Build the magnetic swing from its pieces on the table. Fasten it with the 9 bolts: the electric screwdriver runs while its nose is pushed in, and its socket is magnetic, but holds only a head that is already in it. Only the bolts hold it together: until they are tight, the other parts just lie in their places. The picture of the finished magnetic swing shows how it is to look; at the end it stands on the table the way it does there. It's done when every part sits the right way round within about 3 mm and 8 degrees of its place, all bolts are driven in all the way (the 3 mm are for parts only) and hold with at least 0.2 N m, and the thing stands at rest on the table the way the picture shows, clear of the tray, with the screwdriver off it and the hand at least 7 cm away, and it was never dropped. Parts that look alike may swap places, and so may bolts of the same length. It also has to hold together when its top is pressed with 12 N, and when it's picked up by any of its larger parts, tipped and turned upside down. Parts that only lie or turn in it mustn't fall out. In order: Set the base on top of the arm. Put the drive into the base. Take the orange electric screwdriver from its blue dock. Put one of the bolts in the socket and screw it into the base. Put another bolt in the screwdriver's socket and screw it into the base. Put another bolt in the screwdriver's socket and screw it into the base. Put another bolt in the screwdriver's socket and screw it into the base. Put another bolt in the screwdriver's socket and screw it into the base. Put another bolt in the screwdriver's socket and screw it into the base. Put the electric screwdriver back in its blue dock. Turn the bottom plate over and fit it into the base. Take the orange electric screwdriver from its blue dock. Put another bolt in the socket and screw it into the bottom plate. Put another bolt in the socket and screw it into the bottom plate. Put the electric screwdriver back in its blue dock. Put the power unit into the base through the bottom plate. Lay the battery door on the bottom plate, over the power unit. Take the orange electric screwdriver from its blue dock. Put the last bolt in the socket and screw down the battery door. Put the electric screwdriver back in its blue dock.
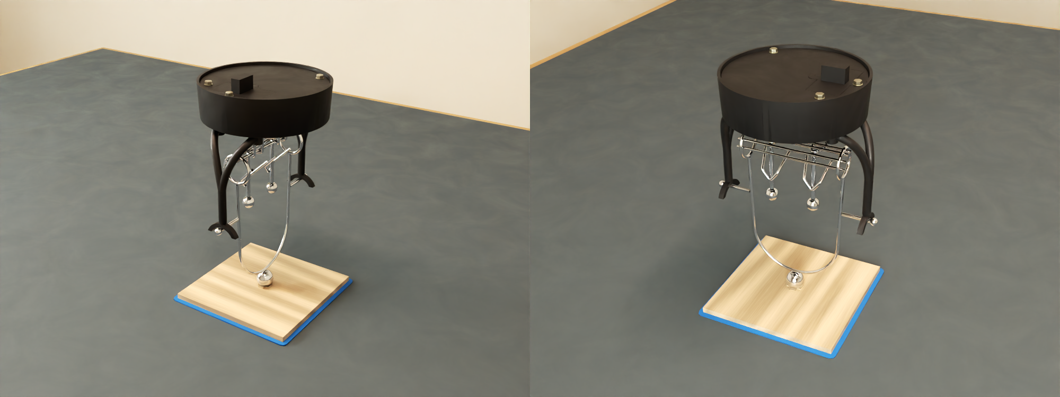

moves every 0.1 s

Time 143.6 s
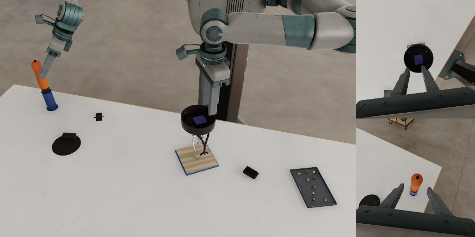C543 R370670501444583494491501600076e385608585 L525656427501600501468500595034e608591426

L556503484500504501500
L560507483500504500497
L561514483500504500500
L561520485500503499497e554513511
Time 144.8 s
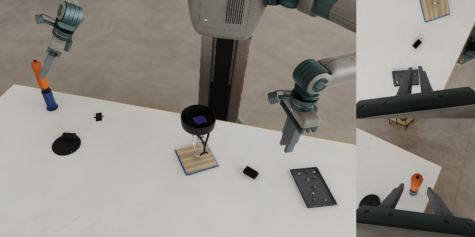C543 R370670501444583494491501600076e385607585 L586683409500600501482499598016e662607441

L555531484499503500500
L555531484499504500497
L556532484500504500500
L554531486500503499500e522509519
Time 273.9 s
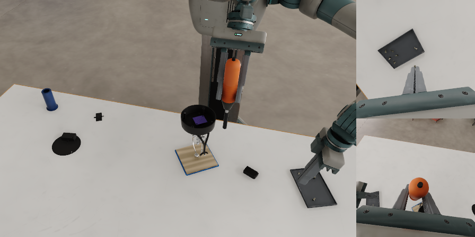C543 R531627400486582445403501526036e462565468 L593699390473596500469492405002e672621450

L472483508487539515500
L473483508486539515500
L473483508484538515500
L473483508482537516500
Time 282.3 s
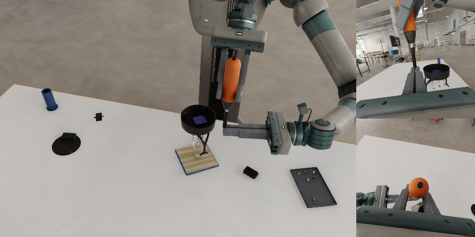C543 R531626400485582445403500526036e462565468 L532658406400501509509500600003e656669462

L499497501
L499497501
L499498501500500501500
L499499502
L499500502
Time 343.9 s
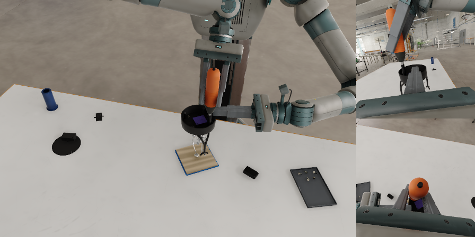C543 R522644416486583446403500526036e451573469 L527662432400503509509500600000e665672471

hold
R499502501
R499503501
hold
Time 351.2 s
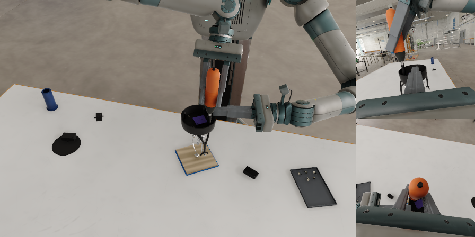C543 R522644415486583446403500526036e450573469 L527662432400502509509500600000e665672472

R500482502
R500472502
R500460502 L500503501
R505457495 L504501500
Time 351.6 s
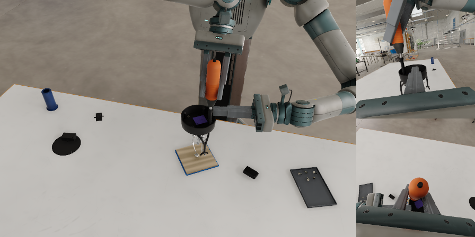C543 R522635415486583446403501526036e450568471 L528662432400503509509500600000e665672472

R512463482 L510498500
R518478472 L522494499500500498500
R520490468 L535488497501500498500
R518498474 L544492495507500492500
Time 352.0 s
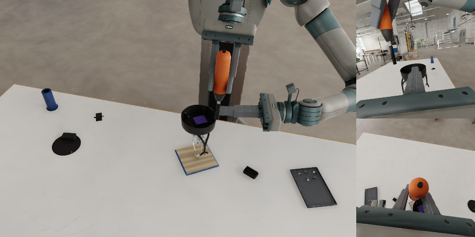C543 R527626407486583446403500526036e457565470 L534661431400504509509499600000e670669474

R512500481 L547504492516500483500
R506500488 L547516489524499474500
R503499493 L546525487528497469500
R501499496 L545529486530495467514
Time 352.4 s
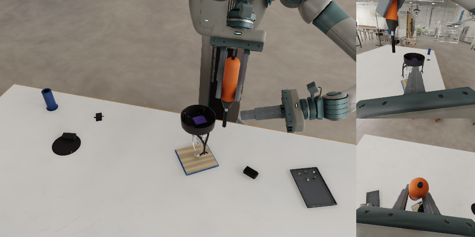C543 R531627401486583446403501526036e461566468 L551665427405527512504473596000e682650471

L545530486529492466506
L545529486528489466500
L546529487527487465500
R499498502 L545528487525485464505
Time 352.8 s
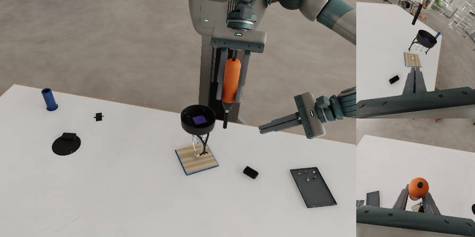C543 R531627400486583446403501526036e462566468 L567675421421559517476445580002e684637466

L545528486523483463500
L545528485521481463500
L545528485519479463500
L545527485516478463504
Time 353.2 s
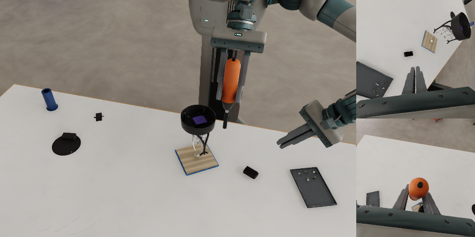C543 R531627400486583446403501526036e462566468 L583686415449583522435446554004e680630459

L546525485514477462500e477489475
L545526486512477462500
L545528487509477463500
L539531489506480467500
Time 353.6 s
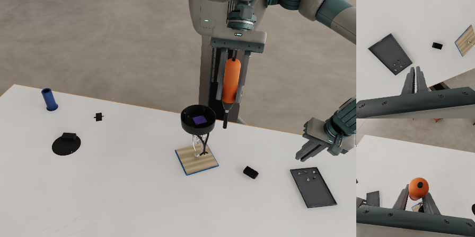C543 R531627400486583446403501526036e462566468 L599696409483595526406476524006e672627451

L528532492503485475500
L517529495501491484500
L508522499500495492500
L503514500
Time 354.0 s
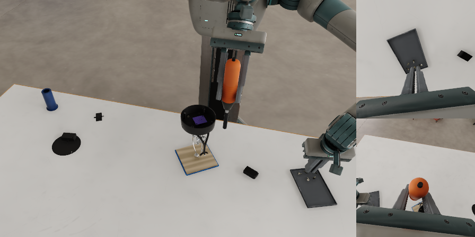C543 R531627400486583446403501526036e462566468 L607706406501596528400499509006e667630447

L501509501
L500505501
L500502502
L500500502
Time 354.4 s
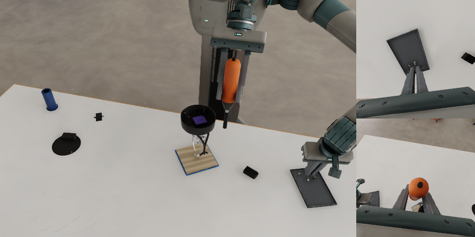C543 R531627400486583446403501525036e462566468 L608709406502596528400500509006e666631447

hold
L500499501
hold
L499499501
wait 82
L500501501
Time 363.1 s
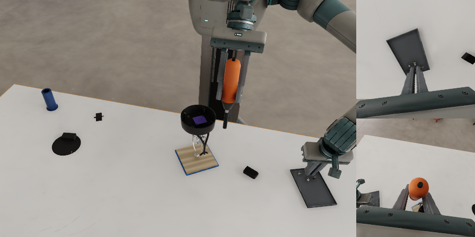C543 R531627400486583446403501526036e462566468 L608709407502596528400499509006e667631448

L499506501
L499510501
L499510501500501500500
L499509501
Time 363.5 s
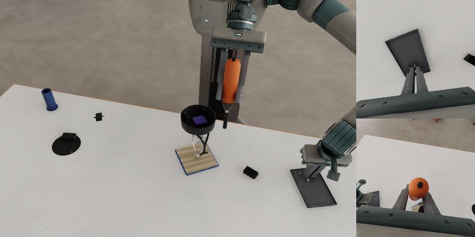C543 R531627400486583446403501526036e462566468 L608712406502596528400499509006e666632448

L499506502
L499504502
L500502502
hold
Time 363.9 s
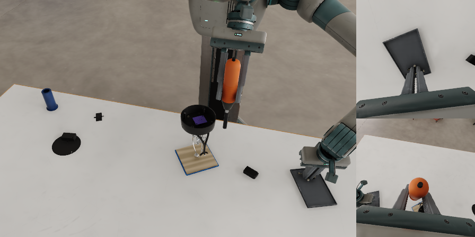C543 R531627400486583446403501526036e462566468 L608715407502596528400499510006e666633448

L500500501
L500500501499500499494
hold
L499500501500500500500
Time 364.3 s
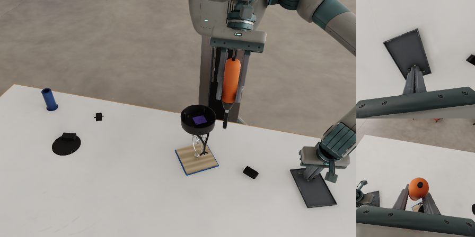C543 R531627400486583446403501526036e462566468 L608715407503596527400500510001e666633448

hold
hold
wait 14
L499498501
L499493501
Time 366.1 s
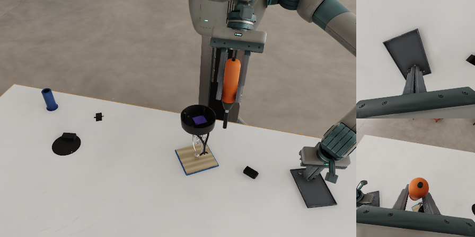C543 R531627400486583446403501526036e462566468 L608715407502596528400500510002e666634448

L498483501499501501500
L493468501499504504500
L484457502498509510500
L470457501497517519500
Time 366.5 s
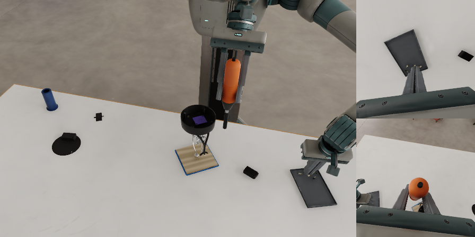C543 R531627400486583446403501526036e462566468 L606706407499596527401495514002e667630448

L458463501494524527500
L451470500491529531500
L450472499488529532500
L449472498486529532500
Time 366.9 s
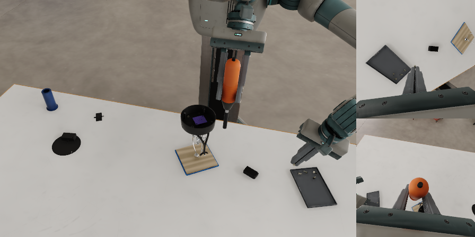C543 R531627400486583446403501526036e462566468 L590694406474594522418466546002e670629450

L448471499484528532500e503507504
L448471499481527531500
L449470498479526531500
L450469498476525530500
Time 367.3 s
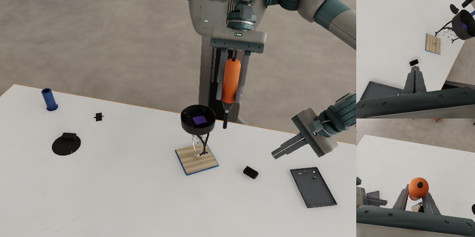C543 R531627400486583446403501526036e462567468 L573684406446583517455455577002e672632452

L450469498474523530500
L451470499472521529500
L451470499472519528500
L449469499472517526500
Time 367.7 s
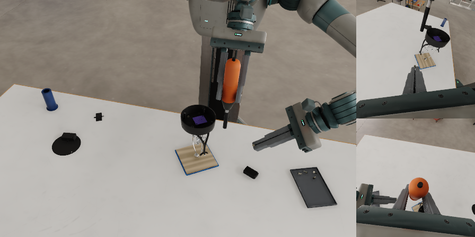C543 R531627400486583446403501526036e462566468 L555674405424564511493475597002e670640453

L448469499475513522500
L453474501482508515500
L462480502490504509500
L473486503
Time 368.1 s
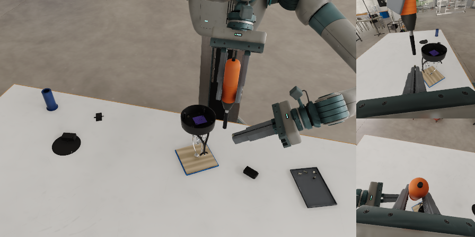C543 R531627400486583446403501526036e462566468 L539665405413548508508499600002e663646451

L482491503
L489495504
L493496503
hold
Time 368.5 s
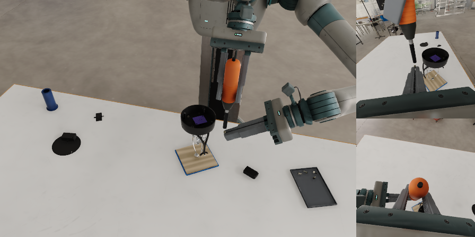C543 R531627400486583446403501526036e462566468 L534663405412547508508500600002e661647449

L497498502
hold
hold
hold
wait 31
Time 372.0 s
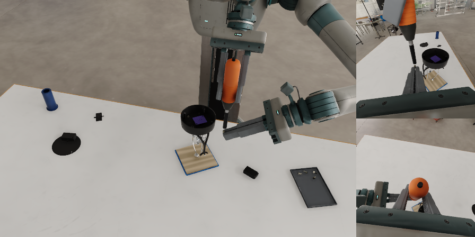C543 R531627400486583446403501526036e462566468 L534663405412547508508500600002e660647449

L499498501500500500509
L500496502
L500492502
L500491503500501500509
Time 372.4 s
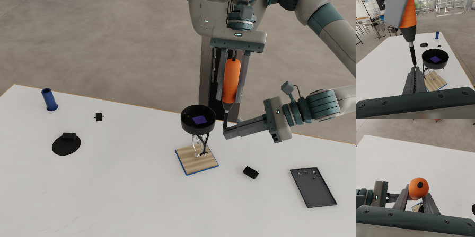C543 R531627400486583446403501526036e462566468 L534661406412547508508499600002e660646449

L500491502
L500493502500500501509
L499494502500500504500
L498495502500500511500
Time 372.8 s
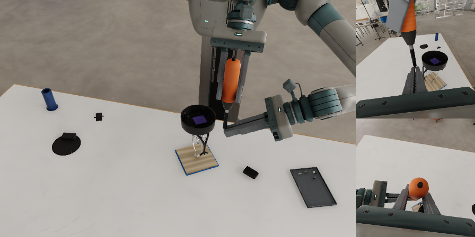C543 R531626400486583446403501526036e462566468 L534660406411545508509499600003e661646449

L497494502501500517500
L497495501502500523509
L496495501502500526500
L496496502502500526500
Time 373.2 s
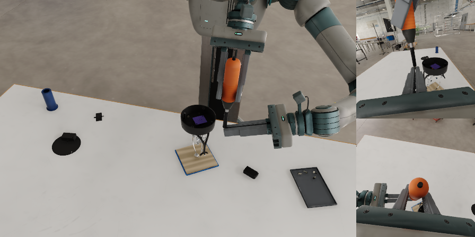C543 R531626400486583445403500526036e462566468 L533659406402519510510499600003e660658456

L497495501502499524500
L498495501501499517500
L498494501
L499494501
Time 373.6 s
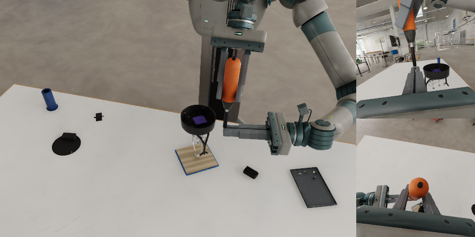C543 R531626400486582445403501526036e462566468 L532658406400501509509500600003e655671462

L499495502
L500495502500500501500
L500496502
hold
L500496501
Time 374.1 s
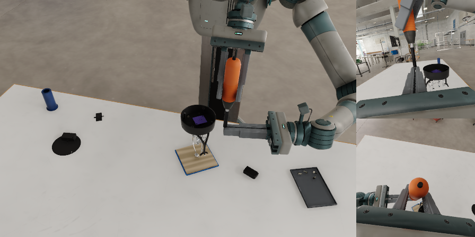C543 R531626400486583445403501525036e462566468 L533658406400501509509500600002e656671462

hold
L499497500
hold
L498500501
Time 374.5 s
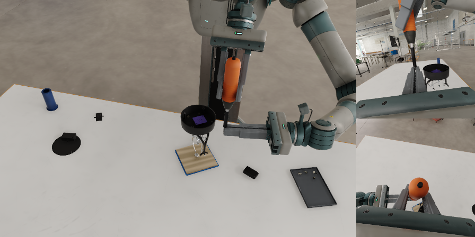C543 R531626400486582445403501525036e462566468 L533658406400501509509500600003e655671462

L499501502
hold
hold
hold
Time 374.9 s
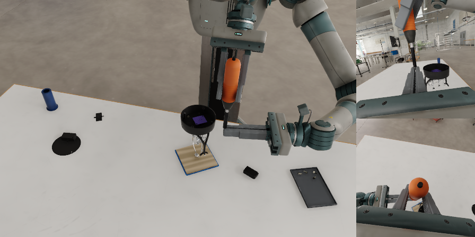C543 R531626400486583445403501525036e462566468 L533658406400501509509500600002e655671462

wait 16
L499498501500500501514
L499498501500500501510
hold
hold
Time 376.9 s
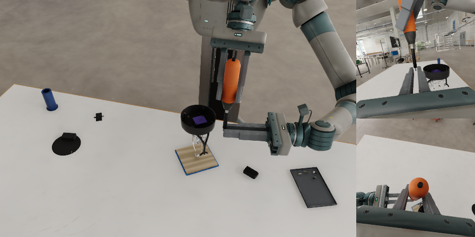C543 R531627400486583446403501526036e462567468 L532658406400500509509500600012e655671463

L500500502
L502505502500500498500
L504510502
L505512501500500497500
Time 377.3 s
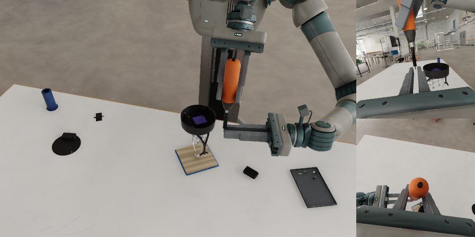C543 R531627400486583446403501525036e462567468 L533660406400501509509500600012e655671463

L505512501499500497500
L504508501
hold
hold
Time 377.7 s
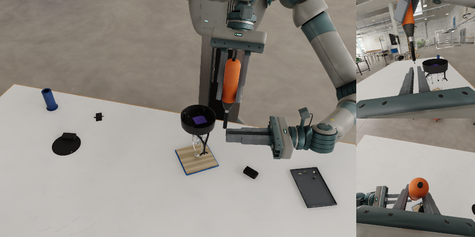C543 R531627400486583446403501526036e462567468 L535663406400504509509500600012e656671464

hold
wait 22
R499496503 L498499503500500500497
R499491505 L494498508500500500507
R496487512 L489496516
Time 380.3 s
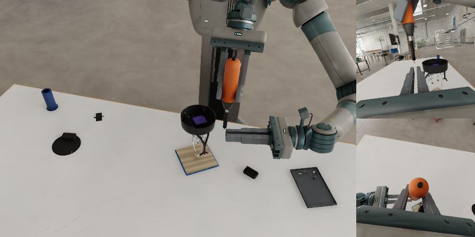C543 R531626400486583446403501525036e462566468 L534663406400504509509500600009e656672464

R488488525 L483493524
R480492539e475489512 L480492529500500500491
R474496550 L479492530
R472499554 L481494527
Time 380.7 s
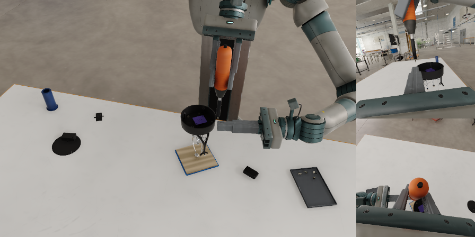C543 R525623411486582445403501525036e454562472 L528661415400504509509500600000e657672465

R475506553 L485499521
R480514545 L490503513
R488524529 L495505507
R494529514 L498504503
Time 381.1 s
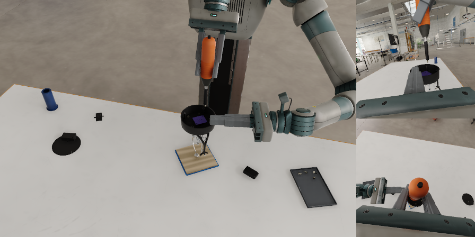C543 R518628427487582445403501525036e445562476 L524662421400503509509500600000e657673466

R498525504
R500518502 L499501501
R500510502
R500506503 L500500502
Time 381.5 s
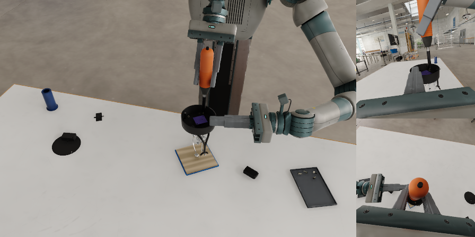C543 R518636428486583446403501526036e445567474 L524662420400503509509500600000e656673466

hold
R499501502
hold
hold
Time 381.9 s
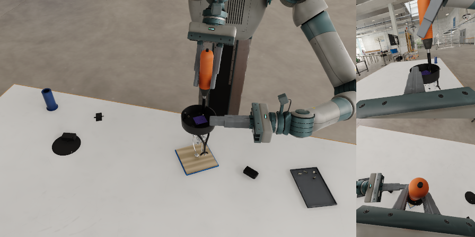C543 R518637428486583446403501525036e445568474 L524662421400503509509500600000e657673466

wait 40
R500500502
R500502502
R500503502
R500503502
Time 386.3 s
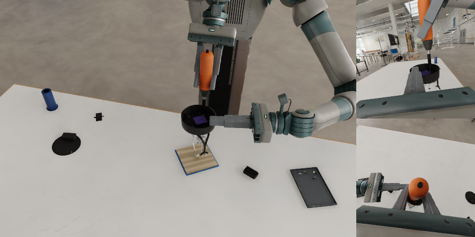C543 R518638428486583446403501526036e445568473 L524662421400503509509500600000e657674467

hold
hold
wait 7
R499499502
hold
